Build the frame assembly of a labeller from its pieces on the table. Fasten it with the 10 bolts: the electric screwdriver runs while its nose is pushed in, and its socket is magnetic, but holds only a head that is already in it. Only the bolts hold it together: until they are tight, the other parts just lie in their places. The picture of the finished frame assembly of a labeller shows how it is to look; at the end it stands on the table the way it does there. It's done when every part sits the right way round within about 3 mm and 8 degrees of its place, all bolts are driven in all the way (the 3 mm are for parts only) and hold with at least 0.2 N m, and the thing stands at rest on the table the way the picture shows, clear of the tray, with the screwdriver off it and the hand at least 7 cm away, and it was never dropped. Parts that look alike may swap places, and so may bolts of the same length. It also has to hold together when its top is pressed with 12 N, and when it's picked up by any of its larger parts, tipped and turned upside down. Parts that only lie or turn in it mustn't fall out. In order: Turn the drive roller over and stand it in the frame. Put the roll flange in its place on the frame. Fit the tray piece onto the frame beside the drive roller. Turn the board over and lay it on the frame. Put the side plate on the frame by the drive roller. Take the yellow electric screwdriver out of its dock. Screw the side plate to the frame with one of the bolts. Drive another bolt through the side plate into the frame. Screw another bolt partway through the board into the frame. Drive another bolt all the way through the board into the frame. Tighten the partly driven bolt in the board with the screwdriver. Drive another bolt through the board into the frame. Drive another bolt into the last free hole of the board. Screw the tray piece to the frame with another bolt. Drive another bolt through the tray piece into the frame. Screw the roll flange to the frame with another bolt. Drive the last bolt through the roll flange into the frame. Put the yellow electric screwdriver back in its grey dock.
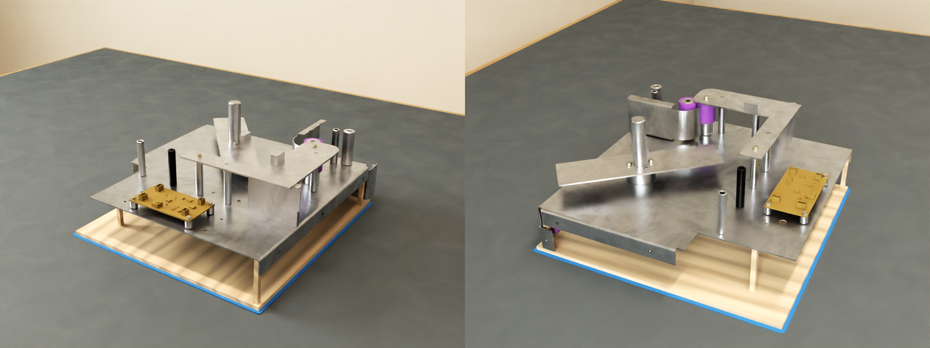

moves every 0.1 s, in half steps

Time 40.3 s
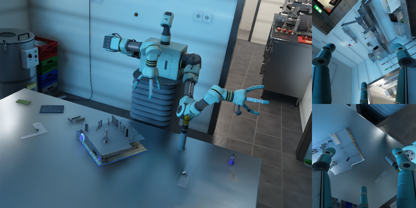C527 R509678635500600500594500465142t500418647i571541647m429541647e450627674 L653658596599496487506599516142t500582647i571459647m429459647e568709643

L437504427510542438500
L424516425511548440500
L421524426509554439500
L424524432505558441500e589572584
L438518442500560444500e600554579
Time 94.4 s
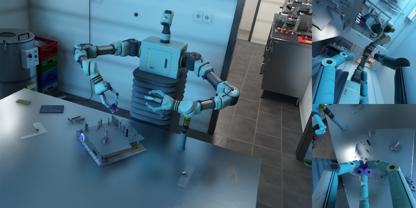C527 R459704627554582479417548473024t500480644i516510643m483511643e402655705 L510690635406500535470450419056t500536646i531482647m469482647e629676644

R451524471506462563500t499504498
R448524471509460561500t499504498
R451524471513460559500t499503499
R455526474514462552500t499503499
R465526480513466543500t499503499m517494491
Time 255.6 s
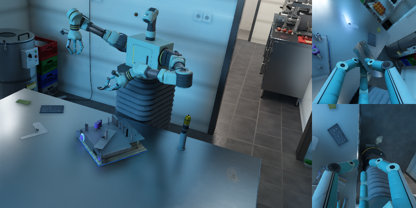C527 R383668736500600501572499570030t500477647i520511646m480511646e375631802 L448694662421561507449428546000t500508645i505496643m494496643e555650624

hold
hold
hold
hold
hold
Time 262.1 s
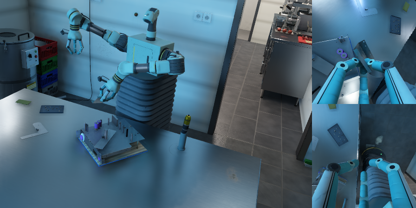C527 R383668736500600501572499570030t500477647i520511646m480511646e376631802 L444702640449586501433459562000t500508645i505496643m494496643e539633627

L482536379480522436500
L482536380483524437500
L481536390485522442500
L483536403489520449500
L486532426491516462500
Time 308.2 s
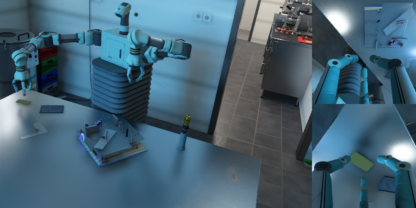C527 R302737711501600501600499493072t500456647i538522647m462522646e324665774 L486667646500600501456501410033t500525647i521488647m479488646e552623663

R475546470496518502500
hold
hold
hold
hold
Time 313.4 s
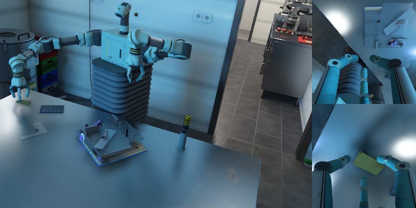C527 R298746705500600500599500483072t500456647i538522647m462522646e327670768 L486667646500600501456501410033t500525647i521488647m479488646e552623663

R502530499
R503524501
R501512502501500502500
hold
hold
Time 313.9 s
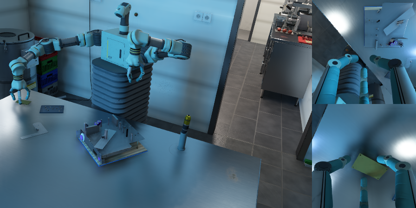C527 R298751705500600500599500483072t500456647i538522647m462522646e328673767 L486667646500600501456501410033t500525647i521488647m479488646e552623663

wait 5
R501500502
R501502502
R502504504
R502504504
R502506504
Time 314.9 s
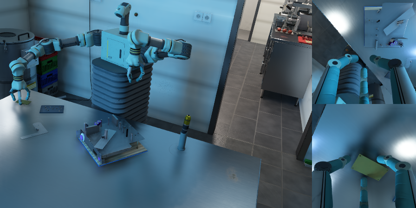C527 R298752705500600500599500483072t500456647i538522647m462522646e328673766 L486667646500600501456501410033t500525647i521488647m479488646e552623663

R501506502
R501506502
R501504502
R501498502
hold
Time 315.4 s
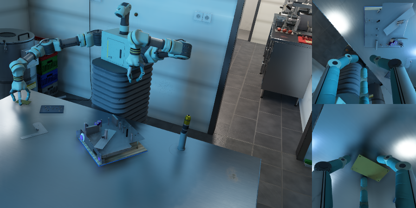C527 R298753705500600500599500483072t500456647i538522646m462522646e328674766 L486667646500600501456501410033t500525647i521488647m479488646e552623663

hold
hold
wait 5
Rt500505500i496498500m504498500
R502496504
R502494504t500505500i495497500
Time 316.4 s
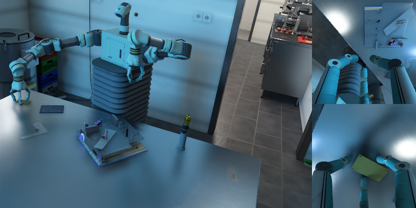C527 R298753705500600500599500483067t500459647i536521646m464521646e328674766 L486667646500600501456501410033t500525647i521488647m479488646e552623663

Rt500505500i496498500m504497500
Rt500505500i496498500m504497500
R501496502t500504500i496498500m504498500
hold
Rt500507498i491495498m508495498
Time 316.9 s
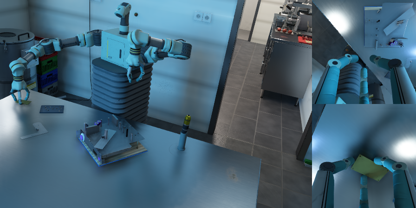C527 R298752705500600500599500483055t500465647i531518647m469518646e328673766 L486667646500600501456501410033t500525647i521488647m479488646e552623663

Rt500512496i486492495m514492495
Rt500509497i488493496m512493496
Rt500501500i495498499m504499499
Rt500501501i494498500m505499500
Ri493498499m506499499
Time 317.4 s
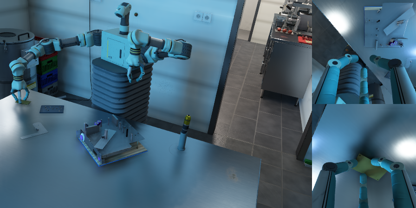C527 R298752705500600500599500483040t500474644i526513645m474513645e328673766 L486667646500600501456501410033t500525647i521488647m479488646e552623663

Rt500503500i492497498m508497498
Rt500505499i490495497m510496497
Rt500506499i489495497m511496497
Rt500507498i487494496m512495496
Ri486493495m513494495
Rt500508497i485493495m514494495
Rt500509497i484492494m516493494
Rt500510496i483492493m517492493
R502498504t500508497i485493495m514494495
R502496504t500507497i487494495m513495495
Rt500506498i488495496m512495496
Rt500505498i489495496m511496496
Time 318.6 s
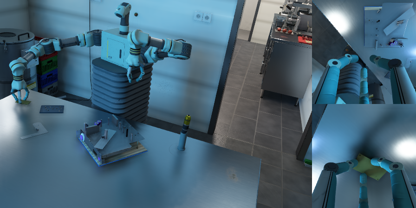C527 R298752705500600500599500483039t500475645i526513646m475513646e328673766 L486667645500600501456501410033t500525647i521488647m479488646e552623663

Rm510496497
Ri490496497
Rt500504499m509497497
hold
Ri491496497
hold
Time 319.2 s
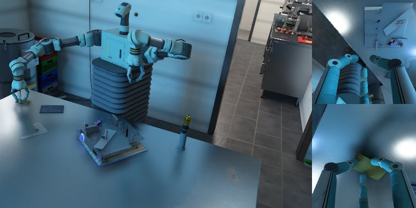C527 R298751705500600500599500483039t500475646i525513646m475513646e328673767 L486667646500600501456501410033t500525647i521488647m479488646e552623663

hold
Ri491497497
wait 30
R501496502
R501494502
R501488502
R501482502
R501472502
R501462502
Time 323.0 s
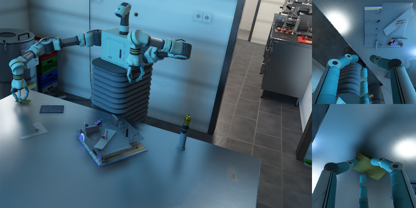C527 R298750705500600500599500483039t500475646i526513646m475513646e327671767 L486667646500600501456501410033t500525647i521488647m479488646e552623663

R501452502
R502448504
R502452504
R502462504
R501476502
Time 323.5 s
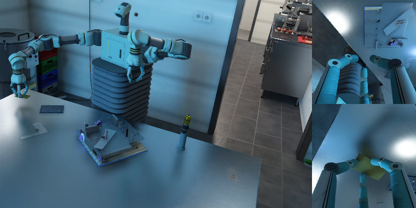C527 R298740705500600500599500483039t500475646i526513646m475513646e326666769 L486667646500600501456501410033t500525647i521488647m479488646e552623663

hold
hold
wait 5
Lm499500500
Lt500507502i506496502m494497502
Lt500524505i521487505m478488505
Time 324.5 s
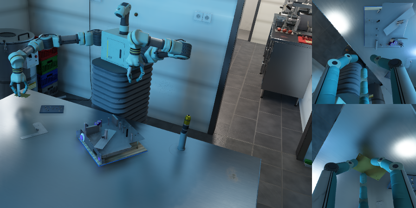C527 R298739705500600500599500483039t500475646i526513646m475513646e326665769 L486667646500600501456501410040t500529648i524486648m476486647e552623663

Lt500543503i538478503m463478503
Lt500547497i541476498m458476498
Lt500533495i531482495m469482495
Lt500517496
hold
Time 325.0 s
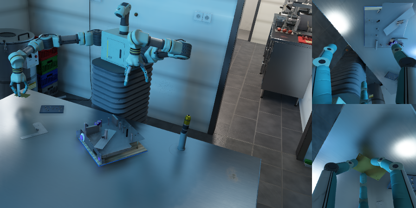C527 R298739705500600500599500483039t500475646i526513646m475513646e326665769 L486667646500600501456501410142t500581647i570460647m431460647e552623663

hold
hold
hold
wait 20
R508494503496498497500 L496498505504498503500t500491500i493504500m508504500
R521486498493492495500 L483502507508492507500t500488500i490506500m511506500
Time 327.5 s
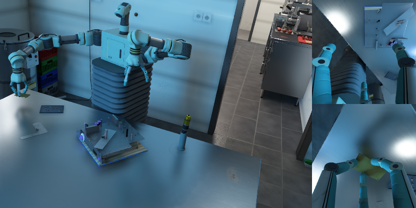C527 R298739705500600500599500483039t500475646i526513646m475513646e326665769 L486667646500600501456501410142t500580647i569460647m431460647e552623663

R543474491483482489500 L462508513518484513500t500489500i491506500m510506500
R570460483472470481500 L437514522531472520500t500492499i491505499m509506499
R593446479460460476500 L415520527543464525500t500494500i491505500m510506500
R605438476452456473500 L403522531552458529500t500495500i491505500m510506500
R610434474449454475500t500504498i490496497m509497497 L397524532556456529500t500494500i490506500m511506500
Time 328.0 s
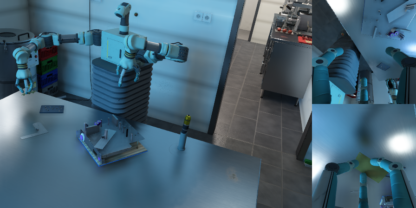C527 R313731701515597481599486506035t500478645i525512646m476511645e323665780 L472671650485596522473517405109t500565647i554469647m448470647e547627658

R612432473445454477500t500503499 L396526534560456527500t500493500i490506500m511506500
R497500504501502502500t500502500 L505496502497502499500t500492500i490506500m511506500
Lt500492500i490506499m511506496
Rt500501500m510498497 Lt500492500i490506495m510506492
Ri490498497m511498497 Lt500491500i490506491m511507487
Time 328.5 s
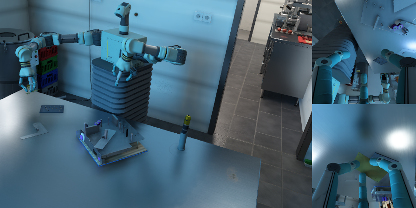C527 R318728699520595474598484514032t500480644i524510645m475510645e323666783 L467671652478593529478524405080t500555647i540477646m463479645e546630656

Rt500501500 Lt500491500i489506487m510506490
Ri489497497m511498497 Lt500489494i490506490m509505494
Rt500501500 Lt500488490i490505494m509505498
Rt500501500m511498497 L501498502t500488487i491505498m505503499
R503496501t500501500 Lt500488491i495503500m505503500
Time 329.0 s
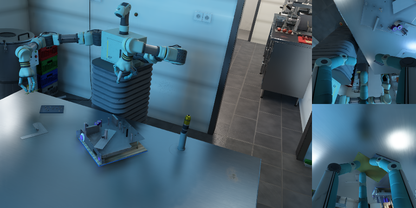C527 R317729700519595475598484512031t500482644i524510646m476510646e323666783 L468671651480594528478523405044t500538640i524486633m478487633e546630656

Rt500501500i489497497m511498497 Lt500490495i496503500m505503500
Rt500501500i488497497m512497497 Lt500493498i496502500
Rt500501500i488497496 Lt500495500
Rt500501500 Lt500495500
Rt500501500 Lt500498500i500501500
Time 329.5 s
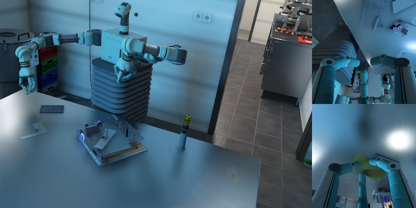C527 R317728699519595475598484513029t500484644i524509646m476509647e323666783 L468671651480594528478523405026t500524633i517490632m484491633e546630656

Ri488498496m512498496 Lt500496498i496503497m505503497
Lt500493496i491505494m509505494
Lt500491496i489506493m510506493
Lt500499502i503498503m496498503
Lm493496505
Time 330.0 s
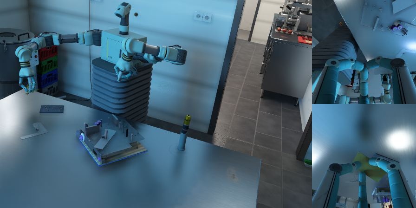C527 R317728699519595475598484513028t500484644i523509646m476508647e323666783 L468671651480594528477523405007t500515629i509495627m492495627e546630656

Lm492495505
hold
hold
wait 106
R504496503499498498500 L499498503503498501500
R515488499494494497500 L488500507508494503500
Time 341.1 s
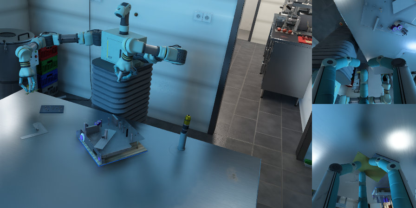C527 R317728699519595475598484513028t500484644i523509646m476508647e323666783 L468671651479594528478523405022t500519633i516491633m484490633e546630656

R533478494486488494500 L472506510517488507500e484502490
R560464485470476491500 L444514518532478513500
R584452479457466487500 L420522524545470517500
R601442474447460485500 L403526531557466518500
R609436472441460486500 L395526532564464518500
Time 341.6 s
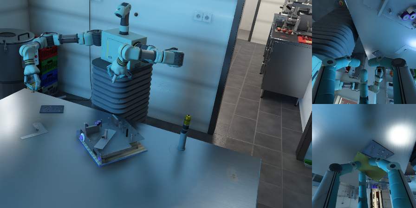C527 R330721695531586460593483533028t500484644i523509646m476508647e323669789 L455675655467583545489544411022t500519633i516490633m484490633e541633652

R613436470437462488500 L393526533567464517500
R613436470435464489500 L392528532569466516500
R613436470435466491500 L392530532572470512500
R613436470433468492500 L392530532574474511500
R612438468430472496500 L391530533574476508500e425576469
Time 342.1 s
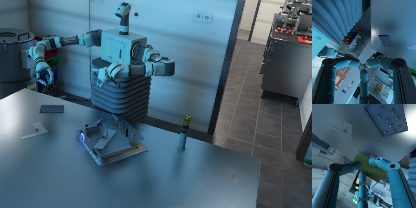C527 R352709689548562438580497559028t500484644i523509646m477508647e324677796 L434679662449553567500578438022t500519633i516490633m484490633e529646645

R612438468428476497500 L392532534574480508500
R612438468427480498500 L392532534573484507500
R613438470428482500500 L400532532571488506500
R611438471428486500500 L419524527557492506500
R605442472432490500500 L445514520540494504500
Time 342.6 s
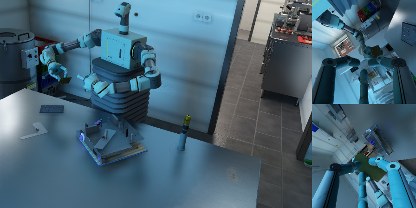C527 R376695681561526425569529566028t500484644i523508646m477508647e329692794 L411685669439512578502599486022t500519633i516490633m484490633e513664641

R585452478444496500500 L471506513522496504500
R562464485460498501500 L490500507510498502500
R535478493478500500500
R517490498
hold
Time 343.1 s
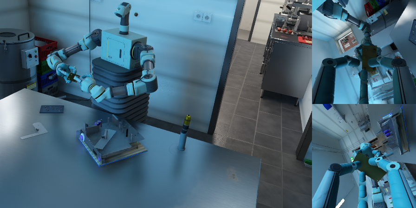C527 R390687677563501422567550555027t500484644i523508646m477508647e334702789 L406686670437500578500600500022t500519633i516490633m484490633e509669641

hold
hold
hold
L502498504
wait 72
L499496503
L496498509504492503500
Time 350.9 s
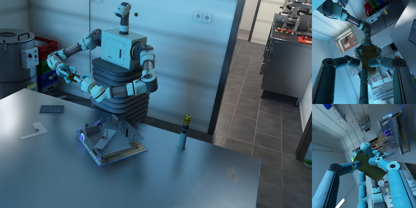C527 R390687677563500422567550555027t500484644i523508646m477508647e335703789 L406686671437500578500600500022t500519633i516490633m484490633e510669641

L490498516508484507500
L486500525514474513500
L482500530517470516500
L479498529515472512500
L478496527511482508500
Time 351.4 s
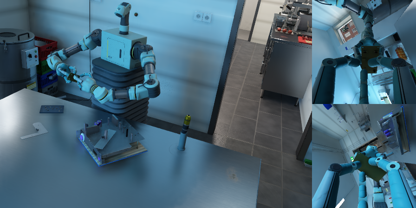C527 R390687677563500422567550555027t500484644i523508646m477508647e335703789 L402686675425488565491599509022t500519633i516490633m484490633e514677643

L478494523505490504500
L481496519
L489496513
hold
hold
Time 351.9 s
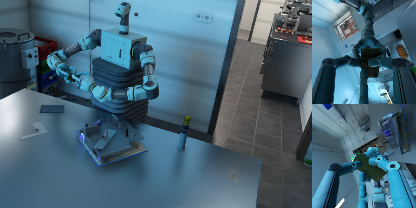C527 R390687677563500422567550555027t500484644i523508646m477508647e335703789 L398686678423486563489599510022t500519633i516490633m484490633e513680644

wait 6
L499496503
L496496505
L494496505
L495496507
L497496506
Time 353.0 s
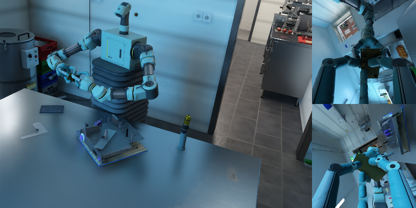C527 R390687677563500422567550555027t500484644i523508646m477508647e335703789 L398686678423486562490599510022t500519633i516490633m484490633e512680644

L497496508
L497496506
L501498502
L503498501
hold
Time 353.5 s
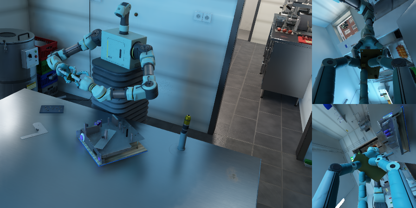C527 R390687677563500422568550555027t500484644i523508646m476508646e335703789 L397686678423486562489599510022t500519633i516490633m484490633e512680644

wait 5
Lm499500500
L502496504t500499500i499501500m500501500
Lt500496498i496502498m503502498
L500496504t500494497i494504496m506504496
Lt500494497i493504495m507504496
Lm506503497
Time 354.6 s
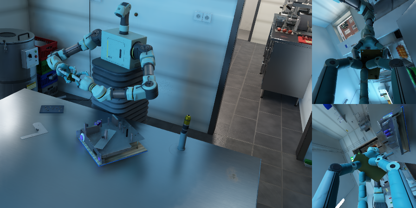C527 R390687677563500422567550555027t500484644i523508646m476508647e335703789 L397686679423486563489599510011t500514630i511494630m488494630e512680644

Lt500503502i503498503m497498503
Li505497504
hold
Li502499501
Lm498499501
hold
Lm499499501
hold
Lt500495500i496502500m504502500
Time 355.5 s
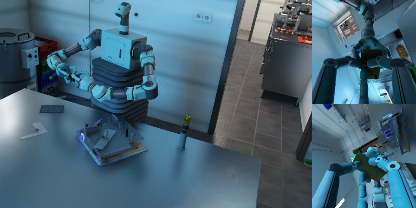C527 R390687677563500422567550555027t500484644i523508646m477508646e335703789 L397686679423486562489599510017t500516632i515492632m485492633e512680644

hold
Li496502500
Lt500499499i497502498m503502498
L500496504t500498498i496503497m505503497
hold
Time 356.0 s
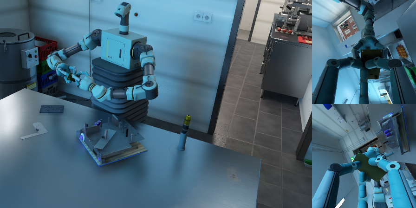C527 R390687677563500422568550555027t500484644i523508646m477508646e335703789 L397686679423486562489599510008t500512632i511494632m490494632e512680644

Lt500498499
L499498503
Lt500497499i496502498m503502498
Li495503497
Lt500496498m504503497
Rm512499496 L500496504
hold
Lt500497498
Li496503497
Lt500497499i496503498
Lt500496498i495503497
Lm505503496
hold
Li495504497
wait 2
Lm505504496
hold
Le499524507
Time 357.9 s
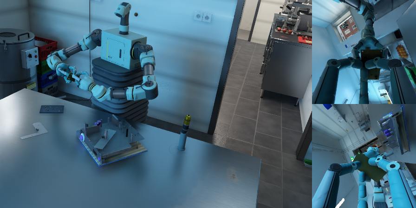C527 R390687677563500422567550555027t500484644i523508646m477508646e335703789 L397686679423486563490599510006t500511632i510494632m491495631e512680644

hold
hold
Rt500499500i490498497m511498496
Rt500493501i496502498m504501498
Rt500482503i507508500m493508500 Lm505504495
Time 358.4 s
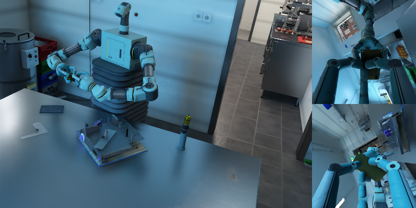C527 R390687677563500422567550555028t500484644i523508646m477508646e335703789 L397686679423486563490599510006t500511632i510494632m491495631e512683645

Rt500476503i513512501m487511501
Ri514512501m485513501
Rt500490500i513511500m487512500
Ri505504500m496505500
Ri501501500m500501500
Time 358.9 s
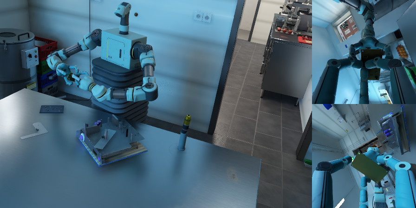C527 R390687677563500422567550555069t500459647i537522646m462521646e335703789 L397685679423486563490599510006t500512632i510494632m491496630e512683645

Ri499499500
Ri499499500m502500500
Rm502500500
Rm502500500
Rm502500500
R497498508m502500500
R493498513 L501498502
R487498523 Li496503497
R481496528
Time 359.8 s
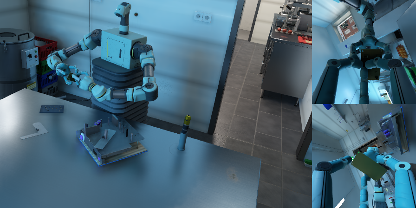C527 R389687678563500422568549555068t500458647i537522646m464521647e335703791 L397686679423486563489599510006t500512632i510494632m491496630e512683645

R476496533m499500500
R476496535
R476496535
R476496533
R481498528
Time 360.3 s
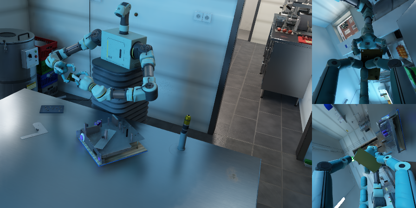C527 R384687685563500422568550555068t500458647i537522646m464521647e334702799 L397686679423486563489599510006t500512632i510494632m491496630e512683645

R488498520
hold
R498496505
hold
R501498502
